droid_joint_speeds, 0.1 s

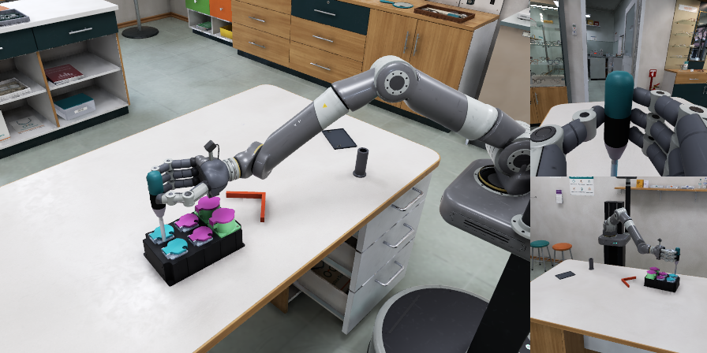R joints -34 58 14 73 120 50 -79, 642 715 259, 31 95 -1, 95 -31 0, 29, tips 0 -28 175, 30 25 177, 0 24 178, -30 24 178. Torso joints 680. Base. Camera -129 1197 915, 55 -61 -57, -74 -67 1

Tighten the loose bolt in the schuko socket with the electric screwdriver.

[-0.01, 0.06, 0.00, -0.05, -0.01, 0.02, -0.02, 0.90, 0.000, 0.000, 0.000, 0.000, 0.000, 0.000, 0.000, 0.000, 0.000, 0.000, 0.000, 0.000, 0.000, 0.000, 0.000, 0.00]
